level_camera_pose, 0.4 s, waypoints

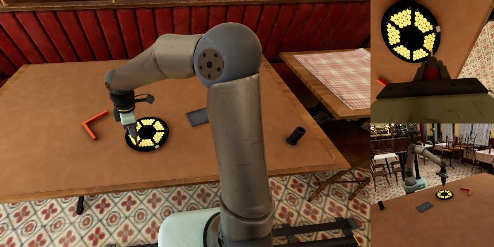R -210 527 400, -4 100 -7, 36 -5 -93, 30. Base. Camera 651, 0 77 64, 100 0 0
R447632350496600493536495407030 B500500500

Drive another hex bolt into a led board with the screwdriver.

R446632351503600491535491407000
